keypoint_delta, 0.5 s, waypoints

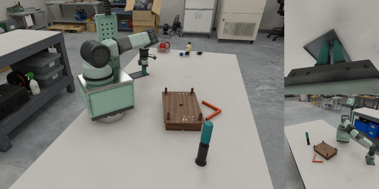R 3 680 1456, 0 100 0, 20 0 -98, 14. Camera 697, -1 52 85, 100 2 0

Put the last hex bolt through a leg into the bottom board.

R500500499502500488497500515
